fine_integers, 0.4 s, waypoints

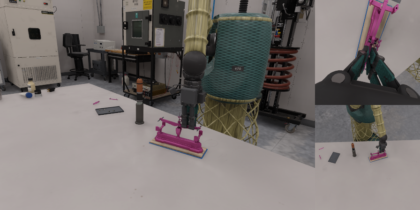R 637 -206 112, 0 0 -100, -97 25 0, 6. Camera 1378 -160 429, -92 -22 -32, -24 97 3
63712,-20625,11173,19154,-24850,15,562

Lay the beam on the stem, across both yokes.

63611,-20625,10779,19092,-24771,-289,38
